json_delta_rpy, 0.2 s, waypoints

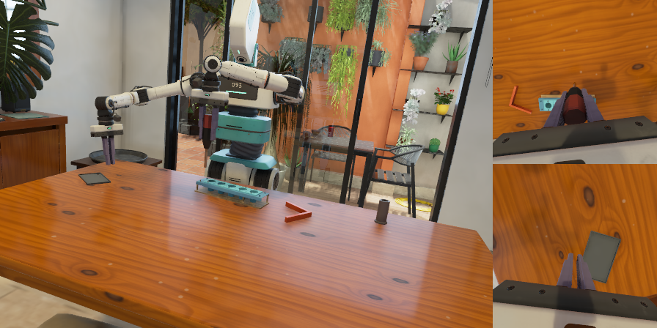R 443 -456 70, 1 15 -99, 91 -40 -5, 10. L 518 49 271, -1 0 -100, 3 -100 0, 34. Base. Camera 1725 634 500, -92 -32 -23, -35 93 10

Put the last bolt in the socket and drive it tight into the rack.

{"right": {"position": {"x": 12.8, "y": -62.5, "z": -17.1}, "rotation": {"roll": -5.6, "pitch": 0.2, "yaw": -2.0}, "grip": 0.07}, "left": {"position": {"x": -0.1, "y": -0.1, "z": 1.2}, "rotation": {"roll": 0.3, "pitch": 0.3, "yaw": -0.2}, "grip": 0.00}}
